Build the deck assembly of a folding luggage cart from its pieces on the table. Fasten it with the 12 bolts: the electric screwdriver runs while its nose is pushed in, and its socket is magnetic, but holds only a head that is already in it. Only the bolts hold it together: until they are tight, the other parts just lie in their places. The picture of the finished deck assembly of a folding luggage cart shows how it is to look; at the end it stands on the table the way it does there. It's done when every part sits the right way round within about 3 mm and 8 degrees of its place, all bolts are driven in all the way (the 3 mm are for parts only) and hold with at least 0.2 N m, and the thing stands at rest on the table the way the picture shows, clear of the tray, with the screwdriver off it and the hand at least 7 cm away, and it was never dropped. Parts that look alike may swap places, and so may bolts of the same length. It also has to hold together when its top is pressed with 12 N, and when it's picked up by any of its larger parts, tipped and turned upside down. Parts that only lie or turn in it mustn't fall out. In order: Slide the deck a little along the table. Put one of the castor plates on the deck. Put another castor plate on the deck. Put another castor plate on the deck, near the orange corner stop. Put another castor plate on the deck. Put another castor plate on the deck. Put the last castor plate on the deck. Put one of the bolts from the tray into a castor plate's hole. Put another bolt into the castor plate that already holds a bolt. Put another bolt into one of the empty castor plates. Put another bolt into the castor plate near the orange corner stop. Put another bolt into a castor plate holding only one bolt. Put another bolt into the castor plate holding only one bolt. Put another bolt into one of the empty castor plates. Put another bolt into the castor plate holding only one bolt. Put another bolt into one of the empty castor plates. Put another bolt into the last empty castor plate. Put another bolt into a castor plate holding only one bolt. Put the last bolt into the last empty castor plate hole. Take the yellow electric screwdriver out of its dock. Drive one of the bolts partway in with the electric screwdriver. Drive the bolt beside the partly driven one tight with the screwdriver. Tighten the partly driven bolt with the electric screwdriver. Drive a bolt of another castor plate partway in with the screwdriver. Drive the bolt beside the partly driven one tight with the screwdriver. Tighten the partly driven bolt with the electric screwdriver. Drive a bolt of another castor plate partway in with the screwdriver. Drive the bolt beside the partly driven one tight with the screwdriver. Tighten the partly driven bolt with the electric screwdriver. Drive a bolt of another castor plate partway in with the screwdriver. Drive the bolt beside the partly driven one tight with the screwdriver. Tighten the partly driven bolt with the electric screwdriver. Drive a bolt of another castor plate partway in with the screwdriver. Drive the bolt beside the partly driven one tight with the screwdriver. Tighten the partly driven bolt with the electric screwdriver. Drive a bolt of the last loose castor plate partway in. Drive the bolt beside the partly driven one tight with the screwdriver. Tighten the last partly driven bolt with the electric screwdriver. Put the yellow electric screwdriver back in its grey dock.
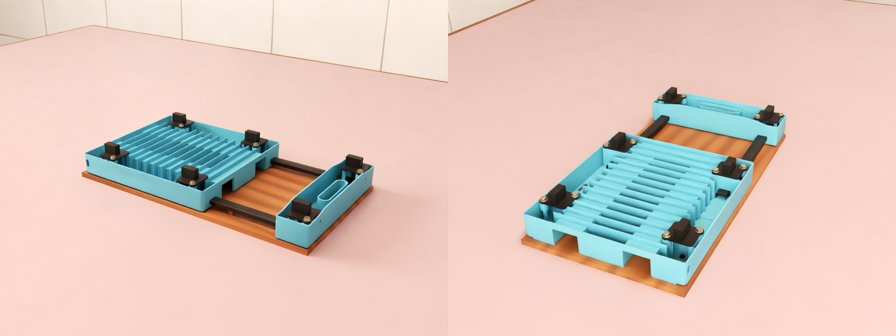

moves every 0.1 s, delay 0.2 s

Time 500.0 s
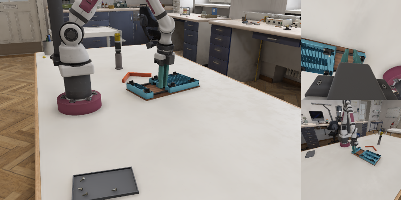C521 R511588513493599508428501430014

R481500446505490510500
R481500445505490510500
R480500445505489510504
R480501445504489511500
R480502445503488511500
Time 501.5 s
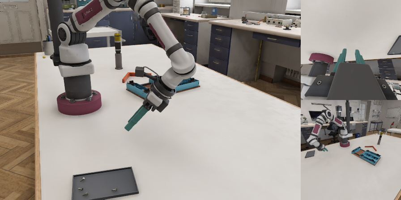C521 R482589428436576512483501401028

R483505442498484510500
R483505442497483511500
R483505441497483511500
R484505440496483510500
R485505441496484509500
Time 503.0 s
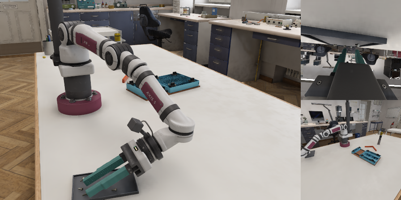C521 R463596369415540466537500407028

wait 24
R500497501502502495503
R499493503505505487500
R497491507506512479495
R495493512506522474495
R495495515505529471500
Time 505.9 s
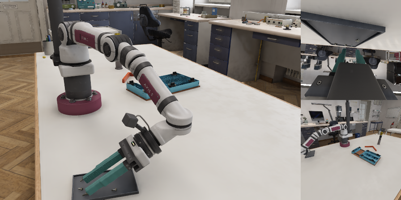C521 R463594370419551472533500405031

R496496515503531470500
R497497513499530469495
R498499511496529469500
R499500510493529469500
R500500507490528470500
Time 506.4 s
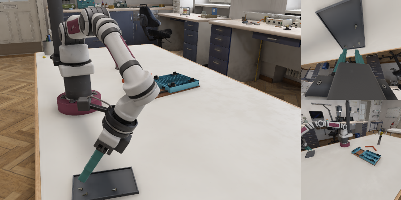C521 R461592377451587507482498402026

R500501505489524474500
R500503503491519481500
R499504502494512488495
R499502501497506495500
R500500500
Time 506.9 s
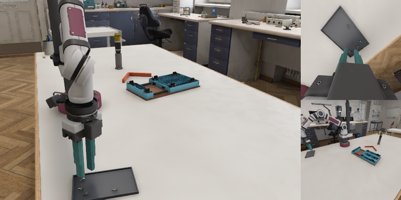C521 R461593380496600502443499418020

R500500500500500500500
hold
hold
hold
hold
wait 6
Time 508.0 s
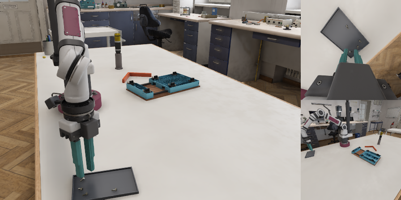C521 R461593380499600500440499420020

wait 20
R498505501
R495512503500499500500
R495515503
R496513502500499500500
R498510501
R499508501
R500505500
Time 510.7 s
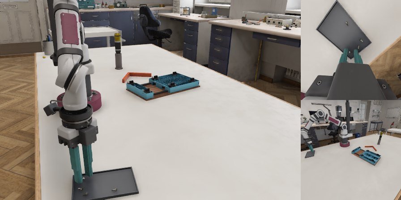C521 R459599381499600500441499419020

hold
R500501500500500500497
hold
hold
R500501499500500500497
hold
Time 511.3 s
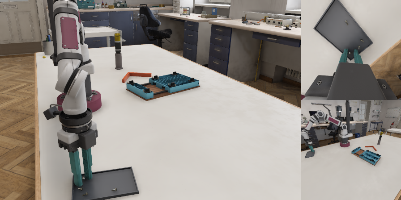C521 R459601381499600500442500419017

R500501500500500500497
hold
R500501500500500500497
hold
hold
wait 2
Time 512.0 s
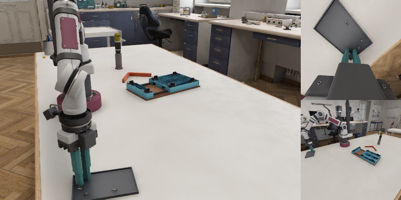C521 R459601381499600500441500419012

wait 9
R500498501
R501494500
R506493498
R511496495500501500500
R510502496
R504507498
R501506500
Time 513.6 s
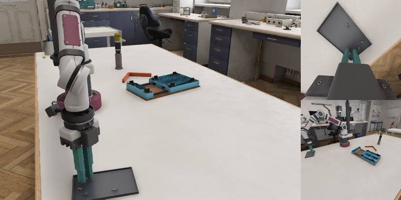C521 R461598380499600500441500419012

hold
R500500500
hold
hold
hold
hold
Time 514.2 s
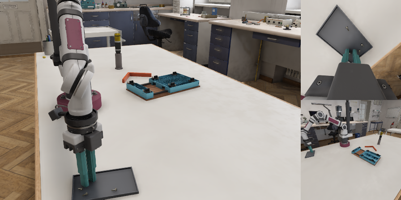C521 R462600380499600500441500419012

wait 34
R500500500500500500507
hold
hold
hold
R500498500
R500495500
R500493501501497502500
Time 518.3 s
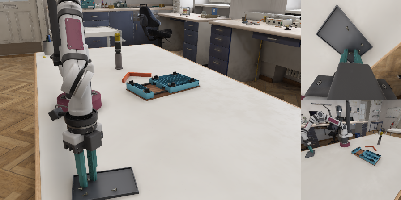C521 R462600380499600500441500419019

R499493502504490506504
R498494504506482512500
R497497505508474518500
R497498505508470522500
R497498504506469523500
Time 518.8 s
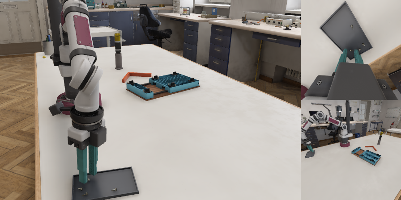C521 R461597381486599505457499410023

R497498503503468523504
R498498502500467523500
R499498500497467522500
R500498499495467522500
R502498499492467520500
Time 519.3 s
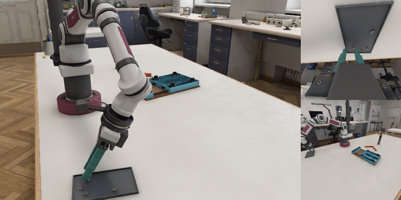C521 R460596383450587495508499400027

R503498498490466519500
R504499498489467516504
R505499499488470514500
R505500499488476512500
R504501498487485512497
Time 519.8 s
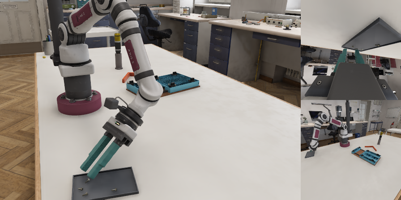C521 R461595382440562449564499423027

R502502498489493509500
R501501499494498504500
R500500500498500501500
hold
hold
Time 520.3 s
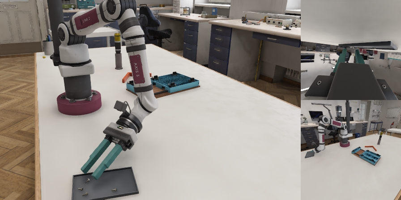C521 R462596381446540426581500441028

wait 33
R500500500500500500495
R499502498
R496506496500499500500
R496508496500499500495
R498507498
